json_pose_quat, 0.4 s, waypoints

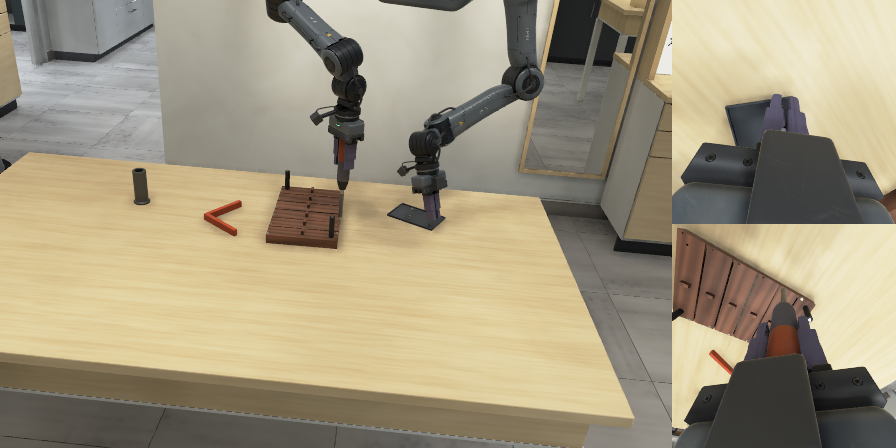R 470 -49 215, 0 0 -100, 54 84 1, 34. L 322 182 44, 17 30 -94, 87 -49 0, 8. Base. Camera 1960 490 893, -82 -30 -48, -38 93 6
{"right": {"position": [0.470, -0.049, 0.215], "rotation": [0.001, 0.280, 0.960, 0.002], "gripper": 0.034}, "left": {"position": [0.322, 0.182, 0.044], "rotation": [0.088, -0.851, -0.496, -0.149], "gripper": 0.008}, "base": [0.000, 0.000, 0.000]}

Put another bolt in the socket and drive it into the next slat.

{"right": {"position": [0.473, -0.052, 0.204], "gripper": 0.000}, "left": {"gripper": 0.018}}
